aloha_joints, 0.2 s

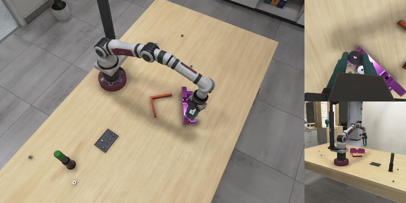R joints 0 61 45 -39 95 86, 535 -41 124, -8 -18 -98, -93 37 1, 31. Camera 629 -577 1158, -25 43 -87, 86 51 0
[-0.005, 1.065, 0.778, -0.684, 1.660, 1.493, 0.38]

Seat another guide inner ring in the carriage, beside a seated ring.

[-0.053, 1.192, 0.593, -0.709, 1.747, 1.543, 0.00]
